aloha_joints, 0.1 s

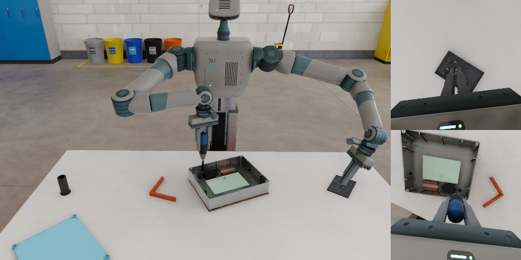R joints 75 32 -86 133 -103 96 76, 416 -101 193, 0 0 -100, 40 -92 0, 37. L joints 41 77 -68 84 104 -62 -91, 469 566 39, 2 -33 -94, -100 -5 0, 7. Torso joints 772. Base. Camera 1604 -110 896, -89 -2 -46, -2 100 -1
[0.711, 1.347, -1.180, 1.463, 1.812, -1.078, -1.593, 0.06, 1.303, 0.556, -1.509, 2.318, -1.798, 1.667, 1.334, 0.29, 0.772, 0.000, 0.000, 0.000]

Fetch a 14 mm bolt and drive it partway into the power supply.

[0.711, 1.347, -1.180, 1.462, 1.812, -1.078, -1.593, 0.07, 1.300, 0.552, -1.511, 2.314, -1.802, 1.666, 1.334, 0.00, 0.772, 0.000, 0.000, 0.000]
